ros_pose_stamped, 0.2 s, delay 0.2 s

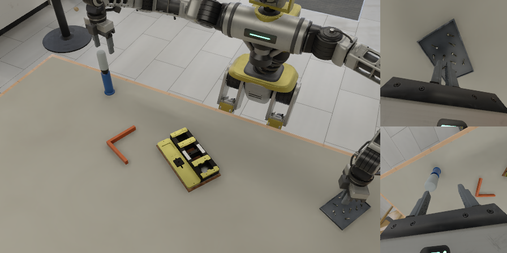R 288 -565 1020, 0 1 -100, 18 98 1, 68. L 401 445 800, 0 0 -100, 94 34 0, 10. Base. Camera 1163 249 1799, -61 -30 -74, -45 89 0
right_pose: {position: {x: 0.2883, y: -0.5654, z: 1.0196}, orientation: {x: -0.089, y: -0.996, z: -0.004, w: 0.000}}
right_gripper: {position: 0.0680}
left_pose: {position: {x: 0.4009, y: 0.4450, z: 0.7998}, orientation: {x: -0.576, y: -0.817, z: 0.001, w: 0.002}}
left_gripper: {position: 0.0098}
base: {forward: 0.0000, left: 0.0000, turn_left: 0.000}

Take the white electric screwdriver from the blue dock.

right_pose: {position: {x: 0.2753, y: -0.6025, z: 1.0173}, orientation: {x: -0.122, y: -0.993, z: -0.001, w: 0.000}}
right_gripper: {position: 0.0663}
left_pose: {position: {x: 0.4006, y: 0.4452, z: 0.7986}, orientation: {x: -0.577, y: -0.817, z: 0.002, w: 0.003}}
left_gripper: {position: 0.0099}
base: {forward: -0.0001, left: 0.0000, turn_left: 0.000}
